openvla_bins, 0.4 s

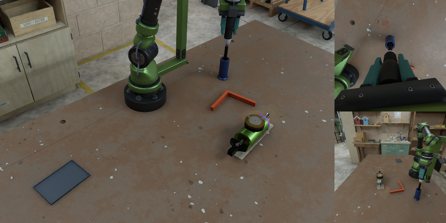R 244 -321 1356, 0 75 66, 100 2 -3, 37. Camera 871, 0 -76 -65

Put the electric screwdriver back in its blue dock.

128 158 155 128 128 128 74
